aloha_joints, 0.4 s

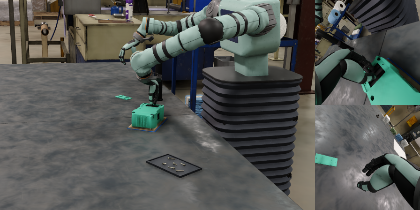R joints 31 65 -25 118 69 -87 73, 491 -300 151, 0 0 -100, 100 0 0, 24, tips 13 21 105, 20 57 105, 5 58 105. L joints 81 51 -95 76 -66 77 55, 478 167 77, 0 0 -100, 58 81 0, 6, tips 14 -29 105, 20 -48 105, 5 -48 105. Torso joints 247. Base. Camera 894 1883 566, -24 -93 -27, -97 24 3
[1.422, 0.886, -1.654, 1.318, -1.158, 1.337, 0.953, 0.07, 0.014, -0.029, 0.105, 0.020, -0.048, 0.105, 0.005, -0.048, 0.105, 0.535, 1.143, -0.436, 2.067, 1.211, -1.522, 1.270, 0.30, 0.013, 0.021, 0.105, 0.020, 0.057, 0.105, 0.005, 0.058, 0.105, 0.247, 0.000, 0.000, 0.000]

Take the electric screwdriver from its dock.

[1.478, 0.858, -1.644, 1.269, -1.153, 1.405, 0.950, 0.29, 0.012, -0.021, 0.105, 0.020, -0.058, 0.105, 0.005, -0.058, 0.105, 0.535, 1.143, -0.436, 2.068, 1.211, -1.522, 1.271, 0.30, 0.013, 0.020, 0.105, 0.020, 0.058, 0.105, 0.005, 0.058, 0.105, 0.247, 0.000, 0.000, 0.000]
